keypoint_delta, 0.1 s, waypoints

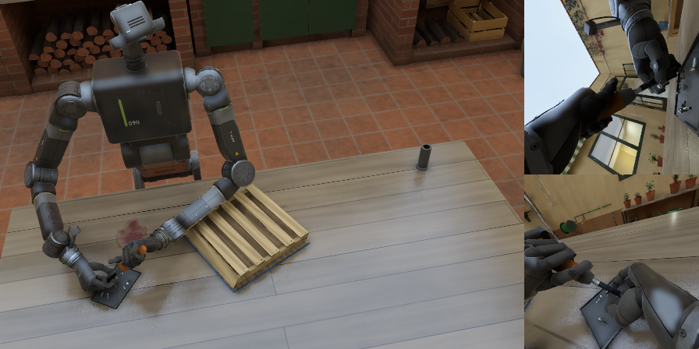R -527 1389 1011, 81 57 14, 17 0 -99, 0, tips 18 40 106, 19 53 108, 7 45 62, -10 43 56, -22 42 51. L -457 1302 969, -9 17 -98, 74 67 5, 0, tips 65 -96 78, 21 -31 74, 6 -28 63, -11 -27 57, -28 -41 70. Base. Camera 1415, -3 68 73, 100 4 0

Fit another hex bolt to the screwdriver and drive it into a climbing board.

R500499499499499501499499501t501506497i501495496m500500501r500500500l500500500 L506496502502502501502502501t499501502i500501496m500498496r500498497l500498499 B500500500
